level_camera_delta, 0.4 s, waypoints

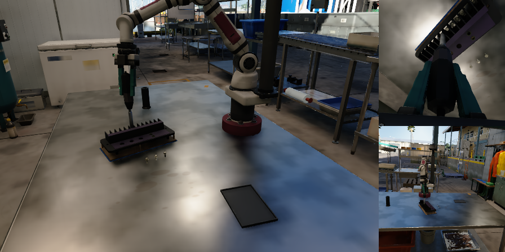R -236 271 950, -6 98 -18, 95 0 -31, 33. Camera 480, -1 40 92, 100 2 0

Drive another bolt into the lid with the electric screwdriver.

R500505500500500500467
